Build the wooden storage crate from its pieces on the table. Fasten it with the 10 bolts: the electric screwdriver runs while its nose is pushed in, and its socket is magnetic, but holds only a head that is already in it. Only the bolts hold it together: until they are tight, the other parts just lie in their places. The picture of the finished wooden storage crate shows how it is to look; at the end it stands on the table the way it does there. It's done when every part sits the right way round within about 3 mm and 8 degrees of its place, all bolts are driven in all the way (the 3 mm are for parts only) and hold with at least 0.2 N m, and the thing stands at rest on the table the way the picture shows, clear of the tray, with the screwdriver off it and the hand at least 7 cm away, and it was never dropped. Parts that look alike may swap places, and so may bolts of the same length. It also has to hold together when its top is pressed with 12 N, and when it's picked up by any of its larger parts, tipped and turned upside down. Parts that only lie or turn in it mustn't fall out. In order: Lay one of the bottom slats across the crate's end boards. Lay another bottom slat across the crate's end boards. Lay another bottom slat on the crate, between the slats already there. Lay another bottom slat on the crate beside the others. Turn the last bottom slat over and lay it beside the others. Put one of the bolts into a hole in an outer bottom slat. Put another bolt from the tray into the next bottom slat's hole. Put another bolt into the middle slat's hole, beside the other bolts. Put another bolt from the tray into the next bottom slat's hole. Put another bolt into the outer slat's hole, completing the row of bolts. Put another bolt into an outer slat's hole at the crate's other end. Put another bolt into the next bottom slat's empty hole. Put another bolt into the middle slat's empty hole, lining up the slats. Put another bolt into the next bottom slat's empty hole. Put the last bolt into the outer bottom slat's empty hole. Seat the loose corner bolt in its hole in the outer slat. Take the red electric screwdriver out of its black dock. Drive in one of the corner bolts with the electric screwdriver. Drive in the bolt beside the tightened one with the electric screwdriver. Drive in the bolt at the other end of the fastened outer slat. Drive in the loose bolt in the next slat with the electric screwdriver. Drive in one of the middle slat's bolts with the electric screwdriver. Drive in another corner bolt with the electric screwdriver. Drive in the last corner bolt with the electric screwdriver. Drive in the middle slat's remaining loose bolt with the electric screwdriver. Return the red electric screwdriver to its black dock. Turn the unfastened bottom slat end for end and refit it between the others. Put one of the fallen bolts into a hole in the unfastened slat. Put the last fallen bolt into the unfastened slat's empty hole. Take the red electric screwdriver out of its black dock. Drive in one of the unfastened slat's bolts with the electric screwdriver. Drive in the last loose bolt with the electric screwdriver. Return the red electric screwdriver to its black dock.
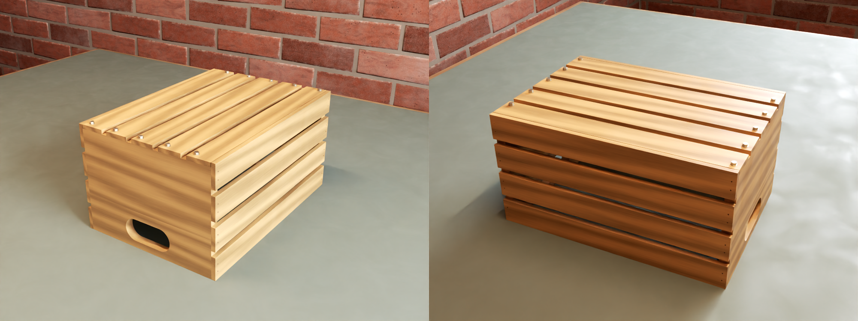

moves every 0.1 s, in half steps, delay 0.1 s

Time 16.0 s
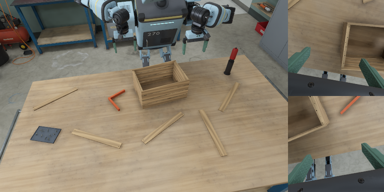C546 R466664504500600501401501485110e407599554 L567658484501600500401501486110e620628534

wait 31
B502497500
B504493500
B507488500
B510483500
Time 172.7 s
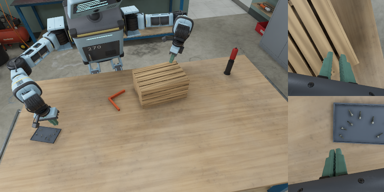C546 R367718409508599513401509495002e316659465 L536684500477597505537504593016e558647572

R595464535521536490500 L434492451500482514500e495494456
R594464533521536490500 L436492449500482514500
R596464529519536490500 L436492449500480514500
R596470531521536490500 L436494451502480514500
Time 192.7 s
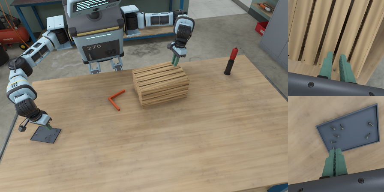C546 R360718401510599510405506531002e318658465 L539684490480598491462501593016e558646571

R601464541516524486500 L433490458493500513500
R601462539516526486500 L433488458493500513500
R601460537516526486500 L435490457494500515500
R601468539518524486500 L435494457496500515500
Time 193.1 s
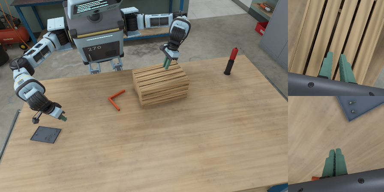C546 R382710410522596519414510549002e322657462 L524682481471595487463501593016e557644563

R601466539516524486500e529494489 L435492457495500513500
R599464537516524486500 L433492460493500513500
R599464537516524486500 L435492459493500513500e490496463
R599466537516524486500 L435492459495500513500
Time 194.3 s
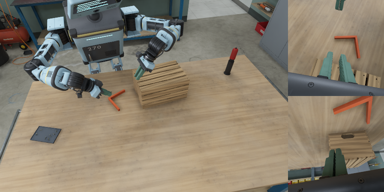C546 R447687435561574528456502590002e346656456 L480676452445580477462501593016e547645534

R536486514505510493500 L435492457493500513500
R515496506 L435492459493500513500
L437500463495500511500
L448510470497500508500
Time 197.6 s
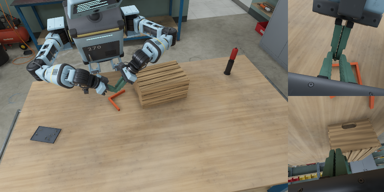C546 R454685437566571526462501593002e349657456 L455681438435571472462501592016e534650517

L500500500500500500500
hold
hold
hold
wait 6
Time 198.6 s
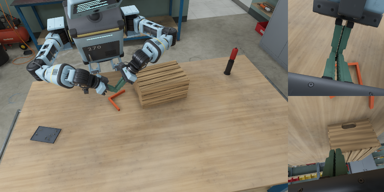C546 R454685437566571526462501593002e349657456 L455681438435571472462502592006e534650517

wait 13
R500500498500500500514
hold
hold
hold
R494494499 L510494503
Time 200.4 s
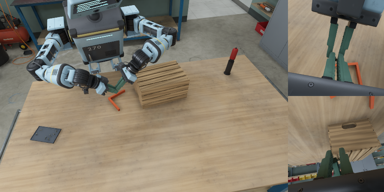C546 R454685437566571526462501593016e349657456 L455681438435571472462502593006e534650517

R477482493 L525484509500500498500
R452484485498500504500 L547482523501500494500
R427502478495498511500e452486504 L569490536505500489500e533482538
R410520474494496515500 L585500542506500485500
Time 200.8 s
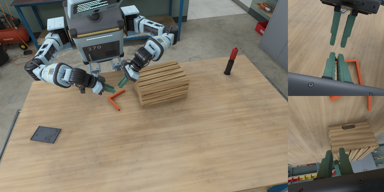C546 R449683435565572526462501593016e346655456 L460679441437572472462502592006e537649520

R402532475492496517500 L590504546508502483500
R402534473492498517494 L592502546508502483500e532484551
R402538473492496517500 L592504544508500483500
R402536475492496517500 L594506543508500483500
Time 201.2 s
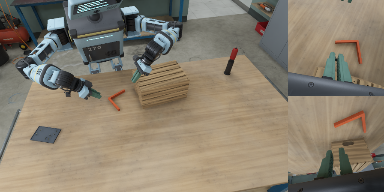C546 R428688430555580523460502592010e333654458 L480679451445580476463502593006e545645531

R400540475492496519500 L594508545508500483500
R402532473492496517500 L594502545508500481500e522488548
R402534475492496517500 L594504545508500481500
R402536475492498519500 L594504545508500483500
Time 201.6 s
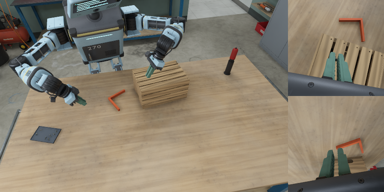C546 R406696424544588519457502590010e322654462 L501680461457588481462501593006e551644543

R402538475492498519500 L594506545508500483500
R402534473492496517500 L594504545506500483500
R402534475492496517500 L592504546506500483500
R404534475492496517500 L592502548508500483500e509492539
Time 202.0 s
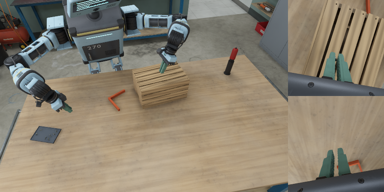C546 R384704418531594514455502589010e314655466 L522681471468594486462501593006e555644553

R402534475492496519500 L594502547508500481500
R402534473490498517500 L592504546508500481500
R400538475492498517500 L585508542508500485500
R402532473492496517500 L566508533505500487500
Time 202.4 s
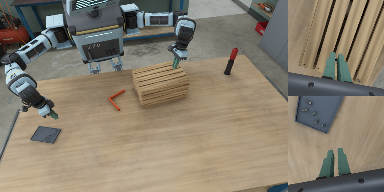C546 R366710413520598509452501588010e307654471 L540682481479597490463501593006e557643562

R402532473492496519500 L539518520503500492500
R408536474492498517500 L519526510502500496500
R419542477492498515500 L506528503
R444542484493498511500 L500520500
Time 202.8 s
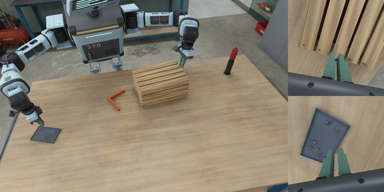C546 R344718407507600504450500587010e303656474 L552685487487599494463501593006e557644566

R475536491 L500508500
R492526497e497506494
R500512500 Le500500500
Re498500498
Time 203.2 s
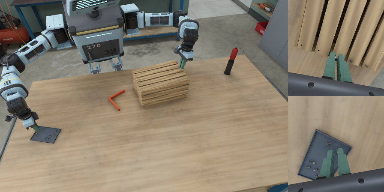C546 R334727404501600500449500586010e303658474 L553688487487599494463501593006e557646566

R502496498 L500496498e500490500
R498508504502500502500e498508498
Le500490500
Re498508500
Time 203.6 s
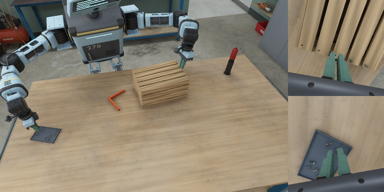C546 R334727404501600499449501586010e302657474 L552688487487599493463502593006e557646566

Le500492500
Re498506500
Le500492500
R498504502e498506500
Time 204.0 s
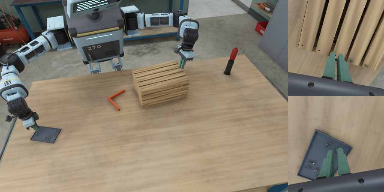C546 R334727404501600500449501586010e302657474 L552688487487599493463502593006e557645566

Le500494500
Re498506500
Le500494500
Re498506502
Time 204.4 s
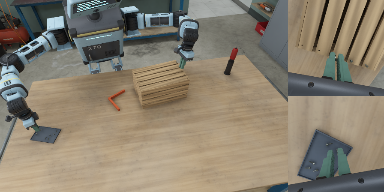C546 R334726404501600500449501586010e302657474 L553688487487599493463502593006e557645566

hold
hold
hold
hold
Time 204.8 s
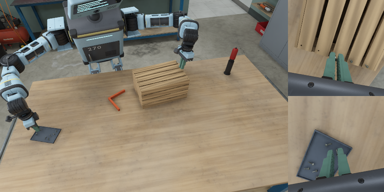C546 R334727404501600500449500586010e302658474 L552688487487599494463501593006e557646566

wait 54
L500504500
L500508500
L500510500
L500508500
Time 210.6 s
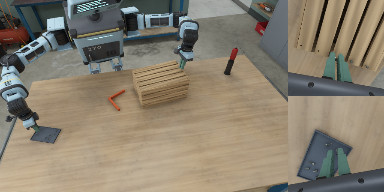C546 R334727404501600500449500586010e302658474 L552689487487599494463501593006e557646566

R500510500500498500500
R500522500500496500500 L500504500
R500524500 L500504500
R500516500 L500504500
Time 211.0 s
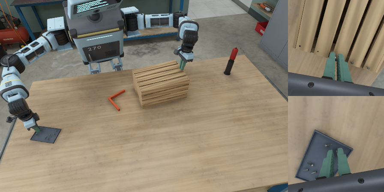C546 R334729404501600500448500586010e303659474 L552690487487599494463501593006e558646566

R500508500
R500504500 L500502500
L500502500
hold
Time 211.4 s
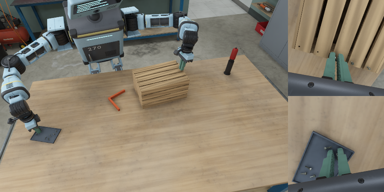C546 R334732404501600500448500585010e303660474 L552691487487599494463501593006e558647566

R502502500500500500490
hold
R500502500
hold
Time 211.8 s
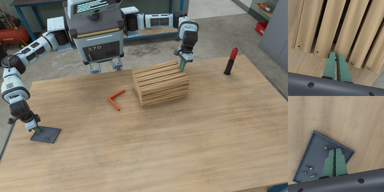C546 R334732404501600500448500585002e303660474 L552691487487599494463501593006e558647566

hold
hold
hold
hold
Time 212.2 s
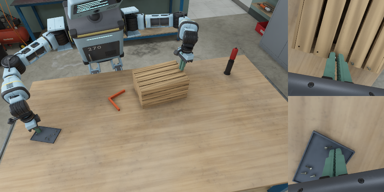C546 R334732404501600500448500585002e303660474 L552691487487599494463501593006e558647566

hold
hold
hold
hold
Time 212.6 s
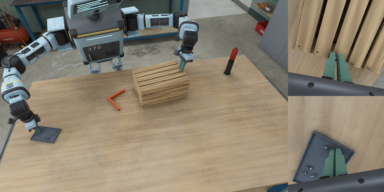C546 R334732404501600500448500585002e303660474 L552691487487599494463501593006e558647566

hold
hold
hold
hold
hold
hold
hold
hold
R500502500
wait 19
L500502500
hold
